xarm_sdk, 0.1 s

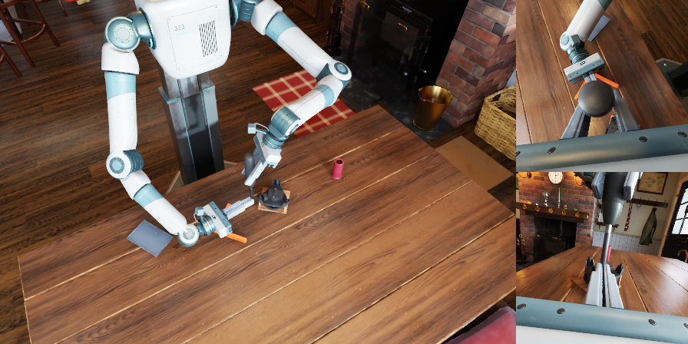R 558 -37 93, -8 100 1, 100 8 0, 2. L 555 -38 231, -13 -48 -87, -97 26 0, 37. Base. Camera 1318 -409 1220, -58 31 -75, 49 87 -2
right.set_servo_cartesian([558.1, -36.5, 92.6, 2.3, -89.2, -87.5])
right.set_gripper_position(11)
left.set_servo_cartesian([554.7, -38.3, 230.6, 179.8, -29.5, -105.1])
left.set_gripper_position(244)
base.move(0.0, 0.0, 0.0)

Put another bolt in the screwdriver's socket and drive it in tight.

right.set_servo_cartesian([557.8, -36.8, 93.4, 2.2, -88.9, -87.3])
right.set_gripper_position(0)
left.set_servo_cartesian([552.8, -37.7, 230.6, 180.3, -29.3, -116.8])
left.set_gripper_position(0)
base.move(0.0, -0.1, 0.0)
